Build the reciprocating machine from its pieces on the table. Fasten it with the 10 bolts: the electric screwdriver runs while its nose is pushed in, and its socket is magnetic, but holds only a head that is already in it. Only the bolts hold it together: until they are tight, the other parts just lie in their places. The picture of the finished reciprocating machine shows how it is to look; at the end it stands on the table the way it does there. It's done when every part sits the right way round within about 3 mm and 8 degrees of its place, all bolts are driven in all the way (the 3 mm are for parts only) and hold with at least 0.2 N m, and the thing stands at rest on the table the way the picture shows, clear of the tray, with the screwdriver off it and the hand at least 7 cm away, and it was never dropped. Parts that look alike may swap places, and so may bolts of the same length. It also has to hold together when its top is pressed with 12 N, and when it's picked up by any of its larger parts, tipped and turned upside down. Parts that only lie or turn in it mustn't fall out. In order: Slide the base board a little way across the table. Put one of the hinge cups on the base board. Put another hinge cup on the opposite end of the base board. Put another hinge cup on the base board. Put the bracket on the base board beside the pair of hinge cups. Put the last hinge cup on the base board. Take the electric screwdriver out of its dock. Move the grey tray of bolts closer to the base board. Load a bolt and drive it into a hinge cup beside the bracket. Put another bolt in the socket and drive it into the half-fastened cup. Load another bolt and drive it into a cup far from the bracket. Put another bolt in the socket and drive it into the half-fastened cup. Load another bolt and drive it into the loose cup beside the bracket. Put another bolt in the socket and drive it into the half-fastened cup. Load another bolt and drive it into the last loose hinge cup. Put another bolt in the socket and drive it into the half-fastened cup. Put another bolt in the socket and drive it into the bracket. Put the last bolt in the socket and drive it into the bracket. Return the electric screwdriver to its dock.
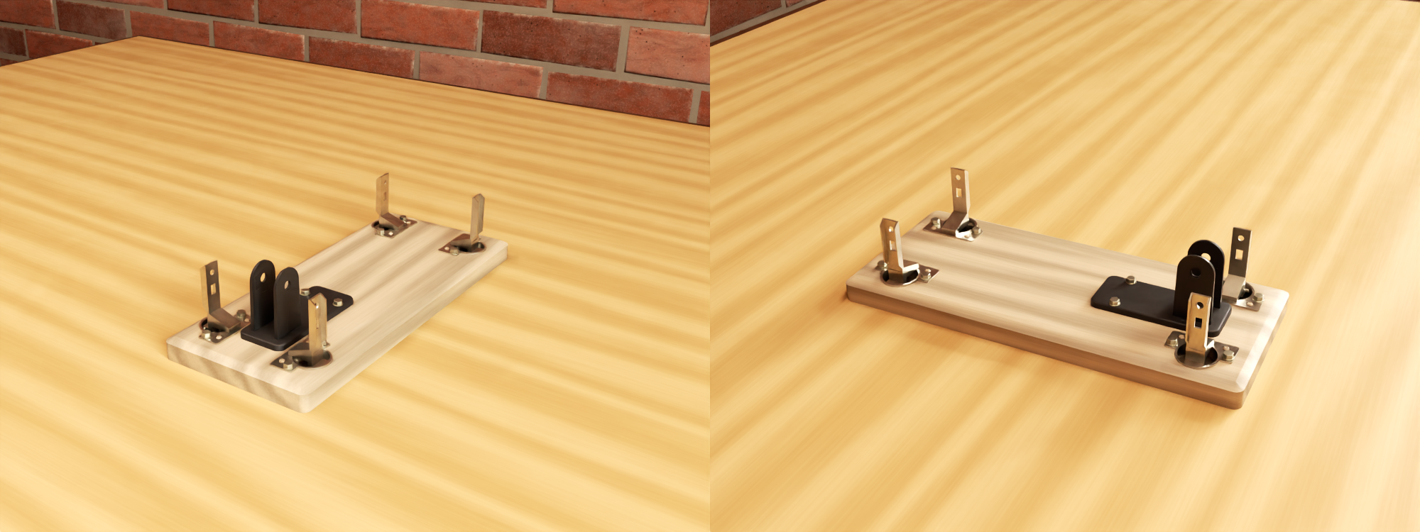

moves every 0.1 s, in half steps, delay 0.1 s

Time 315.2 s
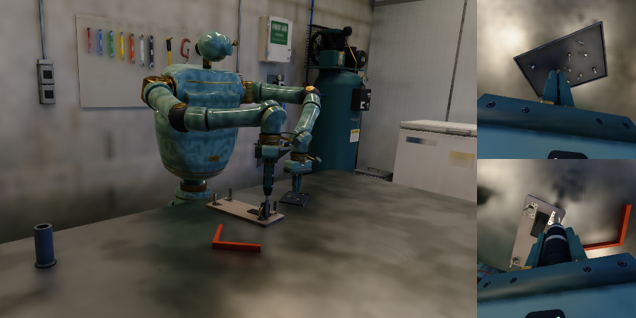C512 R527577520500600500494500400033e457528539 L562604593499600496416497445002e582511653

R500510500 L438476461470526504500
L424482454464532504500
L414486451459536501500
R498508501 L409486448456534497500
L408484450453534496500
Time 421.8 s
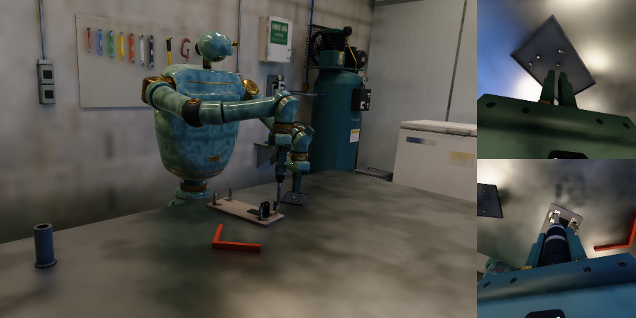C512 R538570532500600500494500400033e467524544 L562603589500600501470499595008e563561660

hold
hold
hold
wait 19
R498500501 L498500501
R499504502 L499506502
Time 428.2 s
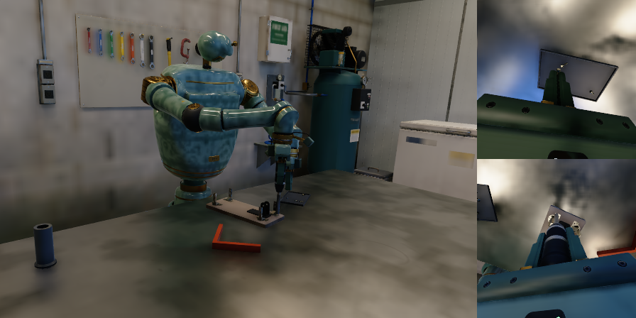C512 R538578532499600500494500400033e467528546 L553600584502598483549514586002e560566662

L470494481482582480500e490514511
L470494481484582477500
L468496482483580476500
L468496482482580472500
L468494482483578469500
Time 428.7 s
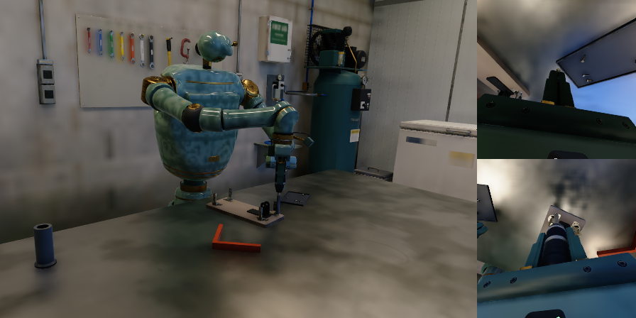C512 R538578532499600500494500400033e467528546 L544598579502594465597507523002e558568665

R498508501 L470494481485576467500
L470494481484576463500
L469494484483574461500
L469492484483572459500
L471492483482572457500
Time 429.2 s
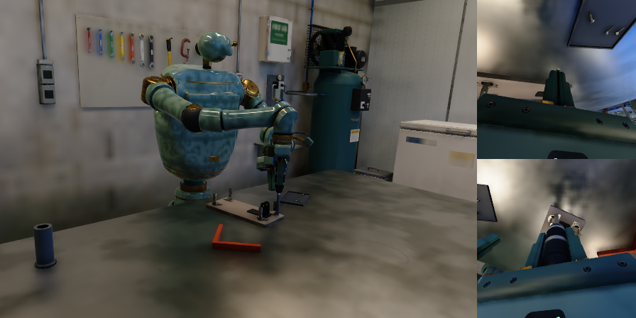C512 R537578532500600500494500400033e467529545 L535597573502586448580468450002e560567666

R498508501 L471492483483572453500
L469494484485568450500
R500508500 L468494482485566450500
L468492482484564448500
R501508502 L469492484483562444500
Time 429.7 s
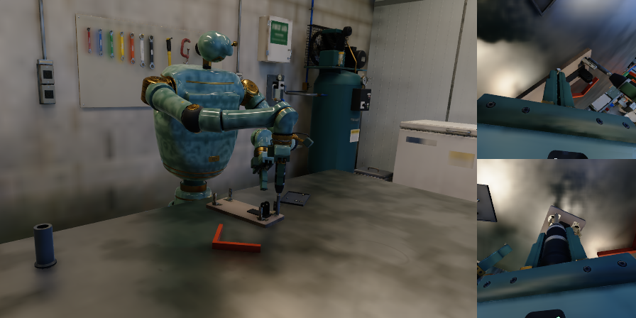C512 R537578532499600500494500400033e467529546 L526595568502575434512435425002e564563665

L469492484484562442500
L468492482484560440500
R500508500 L468492482483558438500
L471494483485554438500
L471494483485552436500
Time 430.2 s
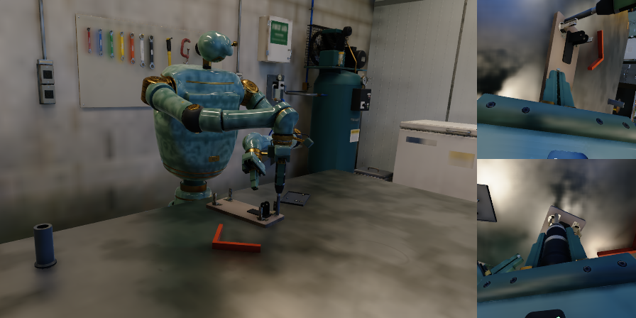C512 R537579532499600500494500400033e467529546 L518593563503563422436441450002e566558658

L471494483484550434500
R498506501 L471494483484546434500
L471498485485540438500
L476512488488532447500
L483528490492524461500
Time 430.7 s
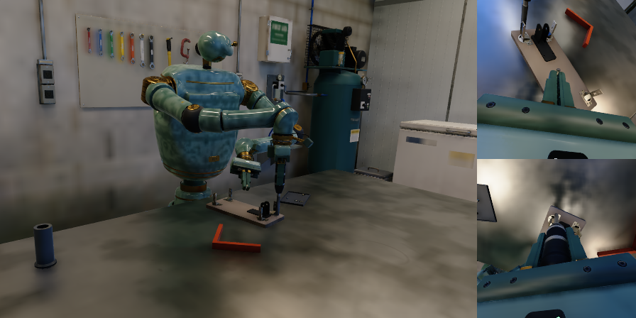C512 R537579532500600500494500400033e467529546 L511593559503551414402484488002e566553651

L490540494496514476500
L496548499497508488500
L498542501
L498532501500500500500
L498520501
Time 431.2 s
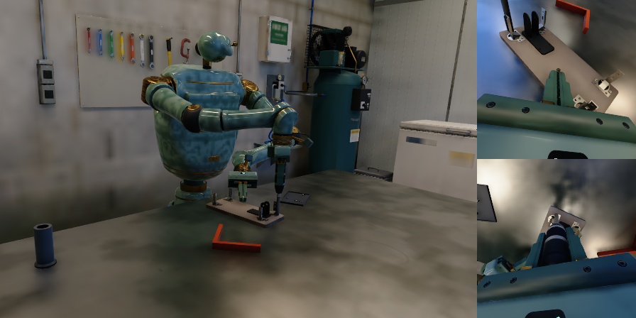C512 R537579532500600500494500400033e466529545 L509603558502547412400500498002e563555649

L501510502
L501510502
hold
hold
hold
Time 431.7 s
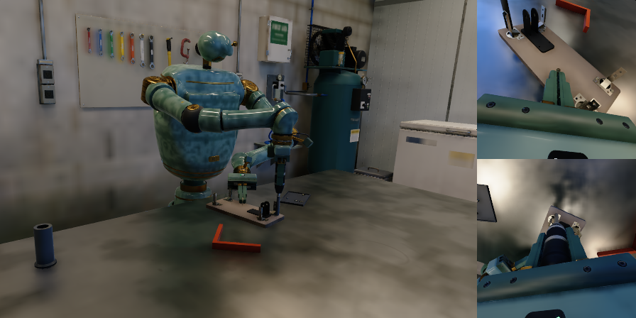C512 R537579532500600500494500400033e466529545 L509604558502546411400500498002e562557649

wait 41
R500506500
R500502500
R500494500
R500482500
R499466498 L501506502
R500444500 L501500504
R497434505 L503488503
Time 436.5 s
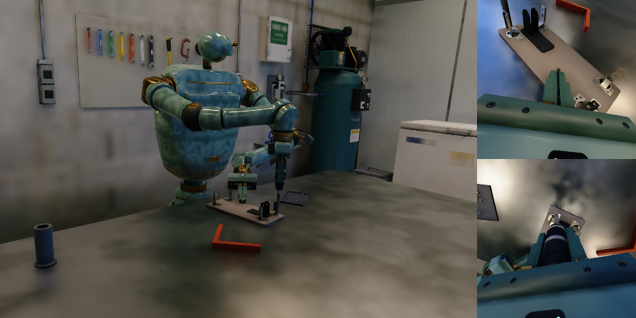C512 R538575532500600500494500400033e466527545 L509604558502546411400500498002e562557649

R495428512 L507470502498498501500
R488428524 L515454500492498500500e516482506
R480438541 L531446500481496499500
R474450557 L547446498472492497500
R465462571 L556456500466490497500
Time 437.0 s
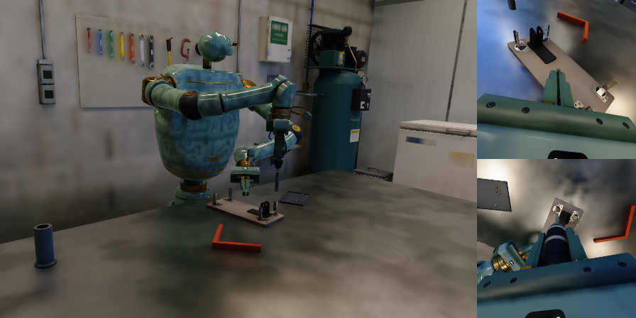C512 R535557537500600500494500400033e464517541 L513595558504541409400500496002e565553651

R462466574 L554466500467492499500
R464472568 L540476502473494499500
R469480554 L526486503483496498500
R477486539 L511494503
R486490524 L502498501498498499500
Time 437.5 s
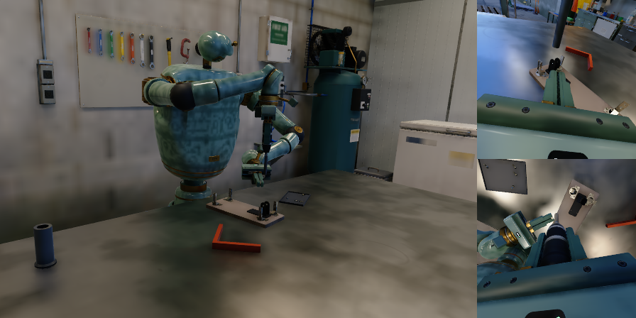C512 R526548556500600500494500400033e458509537 L525587558510517402401500489002e568556660

hold
hold
hold
hold
R499498502
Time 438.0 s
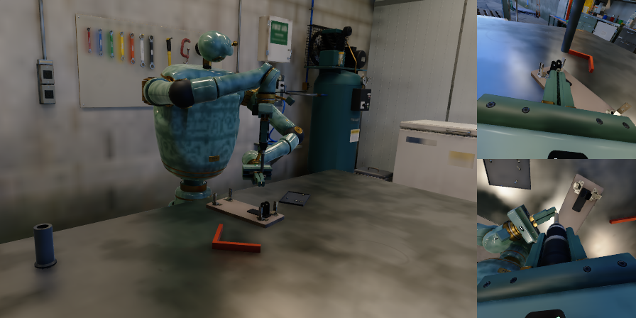C512 R525548558499600500494500400033e457508537 L525587558511516402401500489002e568556660

hold
L500500500
hold
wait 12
R500502500
R501510502
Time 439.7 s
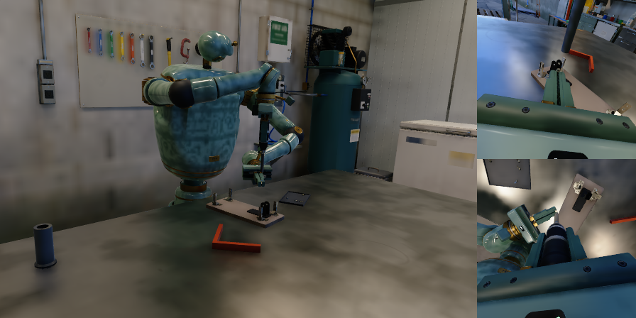C512 R525548558500600500494500400033e457508537 L525587558511516402401500489002e568556660

R501518502
R501524502
R501522502e500526500
R501514502
R500506500
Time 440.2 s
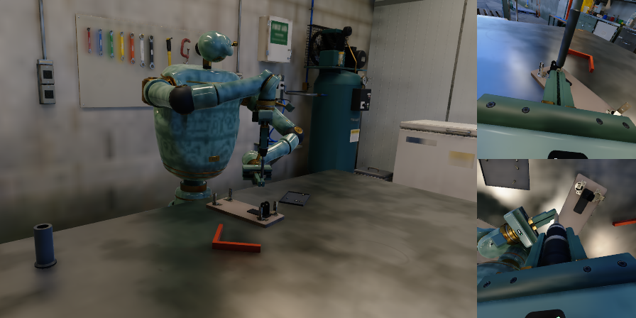C512 R525554558500600501494501400033e458513537 L525587558511516402401500489002e568556660

R498504501
R498504501
R498506501
R498506501
R498510501
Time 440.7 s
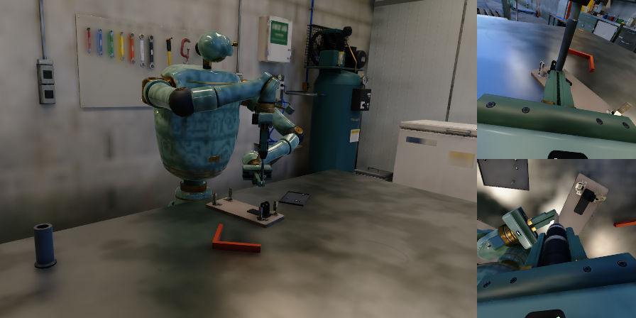C512 R525556558500600501494501400033e457515537 L525587558511517402401500489002e568556660

R498512501 L498494501
R500510500
hold
hold
hold
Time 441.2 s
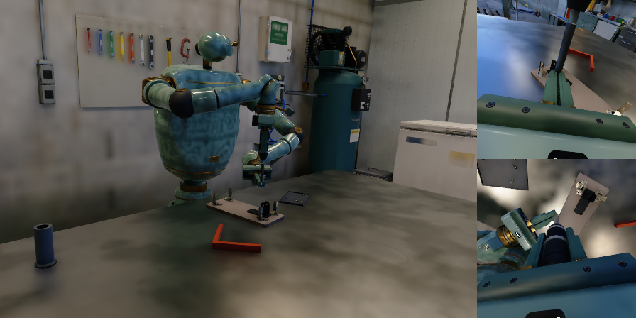C512 R525557558499600501494501400033e457516537 L525587558511517402401500489002e568556660

R499500502
R499496502
R499494502
R501494502
hold
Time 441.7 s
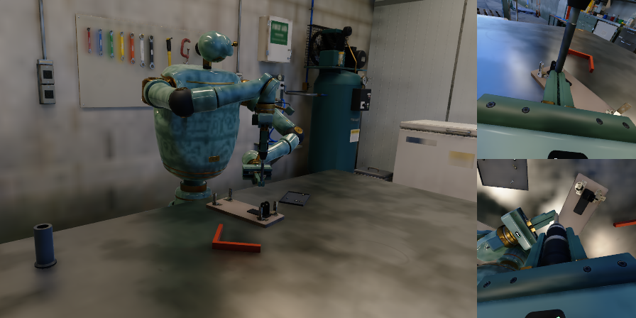C512 R525556558499600500494500400033e457515537 L525587558511516402401500489002e568556660

hold
R499498502
hold
hold
hold
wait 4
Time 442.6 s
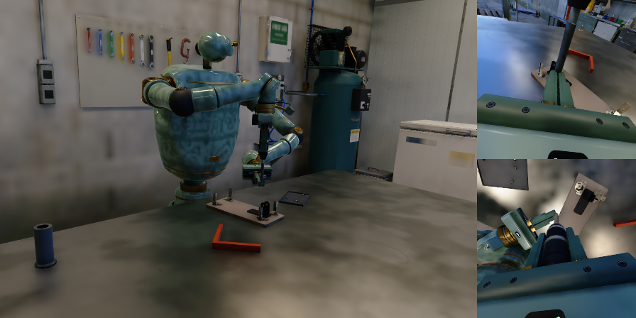C512 R525556558499600500494500400033e457515537 L525587558511516402401500489002e568556660

hold
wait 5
L500500500500500500515
L500500500500500500511
hold
L499498502
